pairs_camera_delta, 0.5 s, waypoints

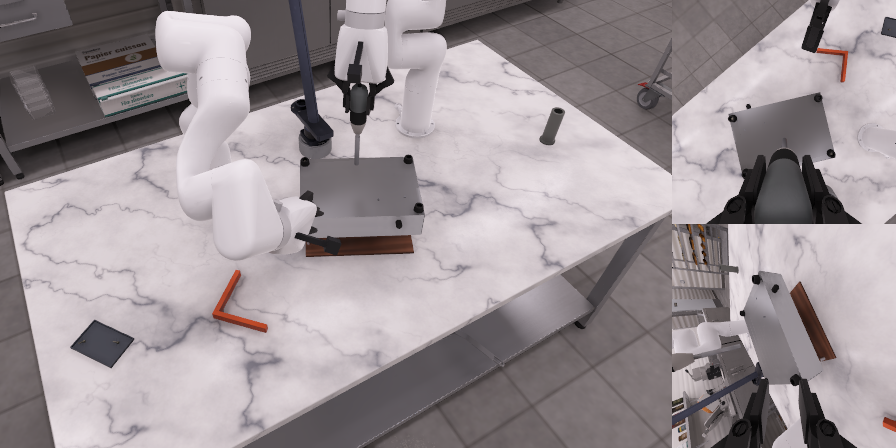R -54 -7 1049, 39 -10 92, -34 91 24, 30. L 47 -255 1079, -5 84 54, -98 -14 13, 36. Camera 1049, 0 -66 -75

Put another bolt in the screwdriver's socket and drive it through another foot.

R: position x=-12 y=-8 z=+16 rotation rx=-6.6 ry=+25.0 rz=-19.8 grip=+1 | L: position x=-75 y=-26 z=+47 rotation rx=+0.0 ry=+20.3 rz=+23.5 grip=-10
